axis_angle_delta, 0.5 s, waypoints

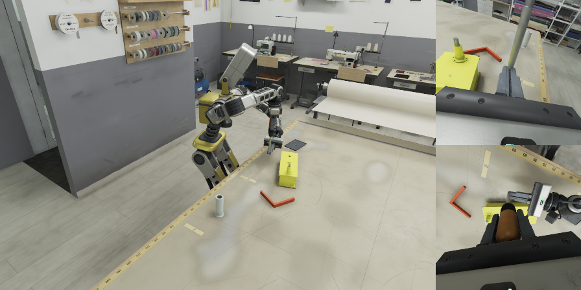R 370 -154 312, 0 0 -100, -35 94 0, 33. L 371 -144 139, 0 -98 -21, -100 1 -1, 2. Base. Camera 639 -1623 982, -33 81 -48, 93 38 1

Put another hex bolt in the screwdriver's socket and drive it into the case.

right position: 0.1 0.0 0.0; rotation: 0.00 0.00 1.00 53.7; gripper: 0.0
left position: 0.0 0.0 0.1; rotation: -0.99 -0.11 0.04 0.1; gripper: 0.0
